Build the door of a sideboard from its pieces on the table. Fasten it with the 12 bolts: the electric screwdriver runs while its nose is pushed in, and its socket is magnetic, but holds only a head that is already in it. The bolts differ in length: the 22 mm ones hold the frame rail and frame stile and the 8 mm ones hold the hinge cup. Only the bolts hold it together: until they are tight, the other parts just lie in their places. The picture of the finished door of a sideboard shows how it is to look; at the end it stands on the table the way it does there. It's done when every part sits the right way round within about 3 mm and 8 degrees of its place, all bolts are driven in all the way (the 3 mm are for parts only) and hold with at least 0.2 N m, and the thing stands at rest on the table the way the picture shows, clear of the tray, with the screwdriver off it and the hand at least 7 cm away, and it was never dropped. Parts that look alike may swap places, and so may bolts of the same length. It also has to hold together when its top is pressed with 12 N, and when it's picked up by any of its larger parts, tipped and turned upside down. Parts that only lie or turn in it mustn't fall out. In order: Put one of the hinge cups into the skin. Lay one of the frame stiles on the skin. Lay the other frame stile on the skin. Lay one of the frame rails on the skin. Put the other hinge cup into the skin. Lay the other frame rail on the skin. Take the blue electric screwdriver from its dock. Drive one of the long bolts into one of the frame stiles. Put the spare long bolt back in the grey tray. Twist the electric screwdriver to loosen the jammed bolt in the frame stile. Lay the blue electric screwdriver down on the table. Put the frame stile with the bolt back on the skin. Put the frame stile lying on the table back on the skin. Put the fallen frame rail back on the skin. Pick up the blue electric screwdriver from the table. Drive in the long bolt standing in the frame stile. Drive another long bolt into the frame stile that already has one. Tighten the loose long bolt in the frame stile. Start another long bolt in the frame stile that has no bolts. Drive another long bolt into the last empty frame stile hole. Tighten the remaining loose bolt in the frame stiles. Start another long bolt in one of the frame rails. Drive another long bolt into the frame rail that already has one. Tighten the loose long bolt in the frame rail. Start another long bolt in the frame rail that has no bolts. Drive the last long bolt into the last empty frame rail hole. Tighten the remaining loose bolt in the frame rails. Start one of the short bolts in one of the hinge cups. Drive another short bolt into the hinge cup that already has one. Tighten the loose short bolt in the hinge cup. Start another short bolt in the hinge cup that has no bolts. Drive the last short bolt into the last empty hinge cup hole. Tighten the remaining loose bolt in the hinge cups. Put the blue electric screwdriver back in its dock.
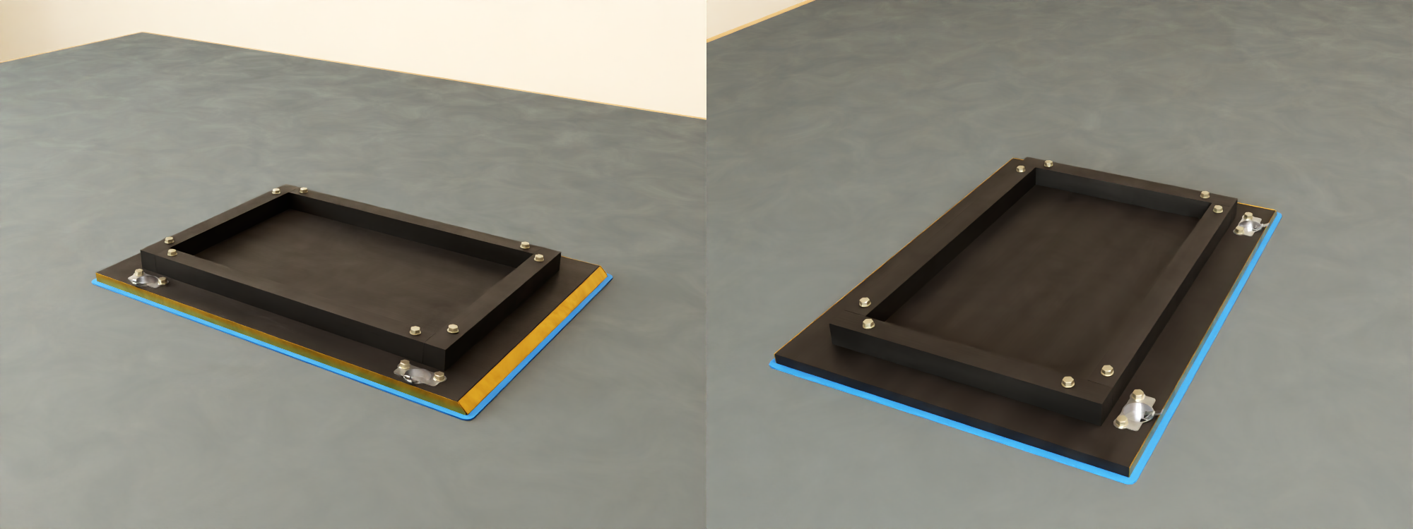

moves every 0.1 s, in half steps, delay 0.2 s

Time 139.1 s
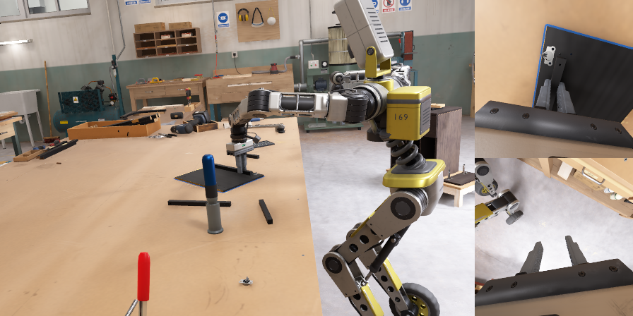C515 R618597751500600500450500587045e690543746 L497622666501600500428500431014e518543601

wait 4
L500502500
hold
L500502500500500500520
hold
L500498500
hold
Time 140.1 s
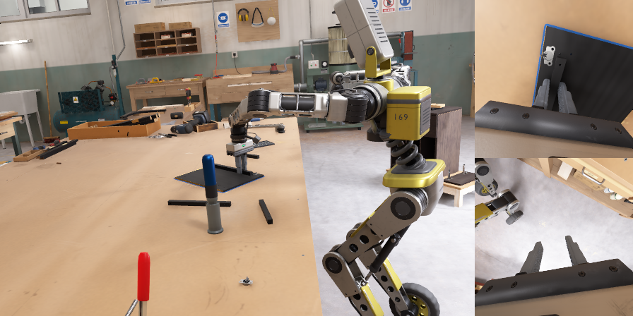C515 R618597751500600500450500587045e690543746 L497622666501600500428501431033e518544601

hold
hold
hold
hold
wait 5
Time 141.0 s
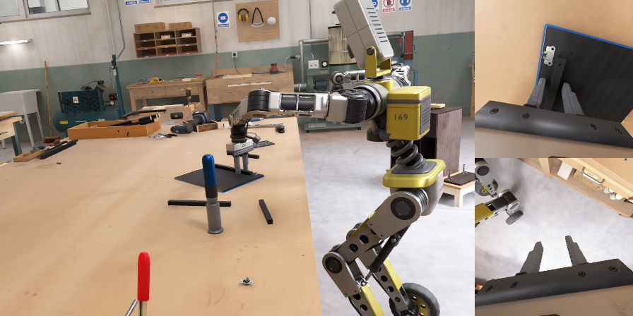C515 R618597751500600500450500587045e690543746 L497622666501600500428501431034e518543601

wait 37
L500492500
L500480500
L500460500
L500442497497498500511e505466496
L496438483496496501500
L491446463491492502500
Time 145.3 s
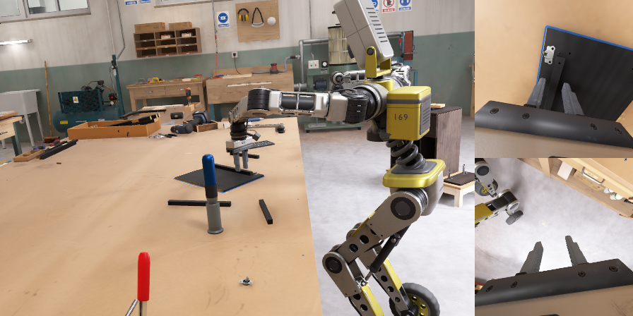C515 R618597751500600500450500587045e690543746 L497618666501600500428501431034e518542600

L482468436485488505500
L476488415480484507500
L473502399477480510500
L471504393477478510500
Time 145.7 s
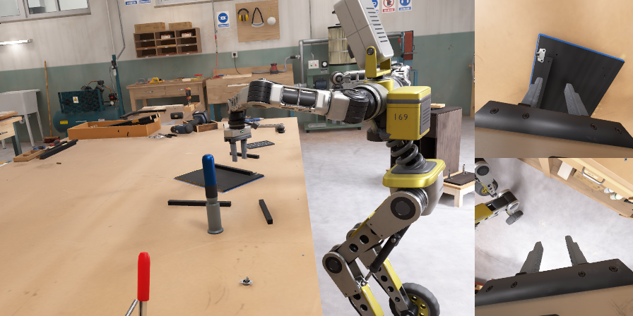C515 R618597751500600500450500587045e690543746 L495607658499600494432495427045e519535596

L472508392475478511500e501506449
L472510392476478512500
L472510392478478514500e501518446
L469510391476480515500
